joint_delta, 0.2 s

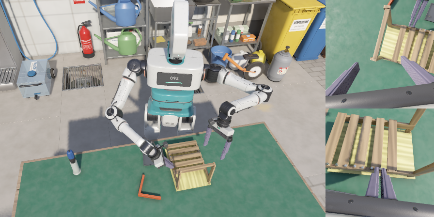R joints 54 22 -68 77 -94 69 -60, 471 15 71, -12 56 -82, 98 22 0, 6. L joints 92 59 -83 113 -95 83 2, 489 234 280, 29 -12 -95, -77 -62 -16, 116. Torso joints 407. Base. Camera 1306 -53 1395, -71 0 -71, -5 100 4

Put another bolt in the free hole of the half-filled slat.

R501496499496497499501494 L500500500500500500500500 B500500500
